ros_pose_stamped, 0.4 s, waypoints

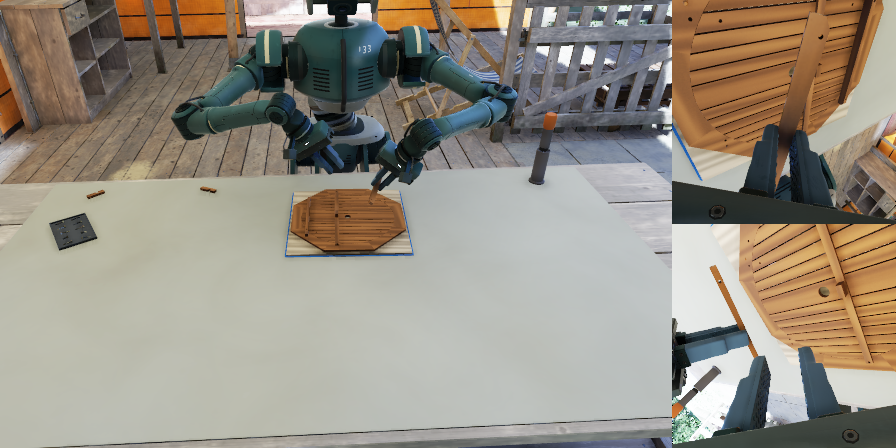R 408 -42 175, -6 61 -79, -27 -78 -57, 26. L 418 75 125, -35 -47 -81, -23 -79 57, 12. Base. Camera 1610 -85 793, -83 3 -55, 5 100 -1
right_pose: {position: {x: 0.4080, y: -0.0420, z: 0.1753}, orientation: {x: -0.940, y: 0.118, z: 0.073, w: 0.313}}
right_gripper: {position: 0.0257}
left_pose: {position: {x: 0.4183, y: 0.0750, z: 0.1250}, orientation: {x: 0.936, y: -0.165, z: -0.140, w: 0.278}}
left_gripper: {position: 0.0118}
base: {forward: 0.0000, left: 0.0000, turn_left: 0.000}

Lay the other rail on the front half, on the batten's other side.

right_pose: {position: {x: 0.3980, y: -0.0284, z: 0.1809}, orientation: {x: -0.903, y: 0.141, z: 0.058, w: 0.401}}
left_pose: {position: {x: 0.4449, y: 0.0109, z: 0.1456}, orientation: {x: 0.894, y: -0.232, z: -0.173, w: 0.343}}
left_gripper: {position: 0.0000}
base: {forward: -0.0001, left: 0.0001, turn_left: 0.000}
